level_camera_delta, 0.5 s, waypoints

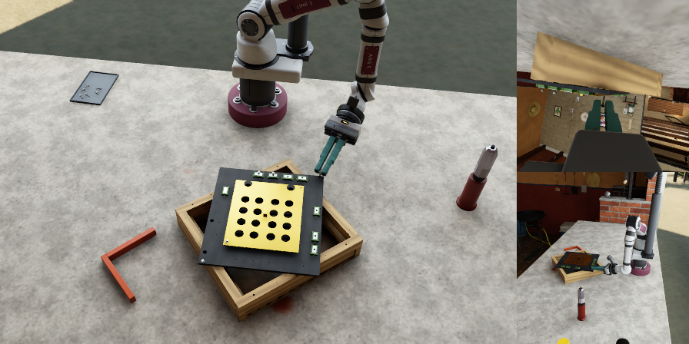R 151 876 822, -47 30 -83, 88 4 -48, 6. Camera 966, 0 73 68, 100 0 0

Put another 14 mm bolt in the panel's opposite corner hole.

R500503501500500500494
